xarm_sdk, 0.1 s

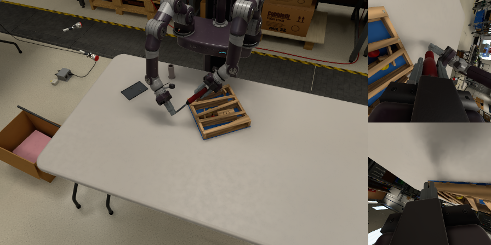R 486 -120 81, 38 64 -67, -87 0 -50, 2. L 419 14 207, 38 -64 -66, 0 -72 70, 34. Base. Camera 1487 335 1372, -58 -23 -78, -32 95 -4
right.set_servo_cartesian([485.7, -120.2, 81.0, -143.2, 33.8, -67.5])
right.set_gripper_position(16)
left.set_servo_cartesian([419.3, 13.7, 206.6, 133.7, -15.8, 16.3])
left.set_gripper_position(309)
base.move(0.0, 0.0, 0.0)

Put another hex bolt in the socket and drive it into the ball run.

right.set_servo_cartesian([485.4, -120.3, 82.0, -143.2, 34.0, -67.4])
right.set_gripper_position(0)
left.set_servo_cartesian([419.6, 13.3, 207.3, 133.6, -15.9, 16.4])
left.set_gripper_position(222)
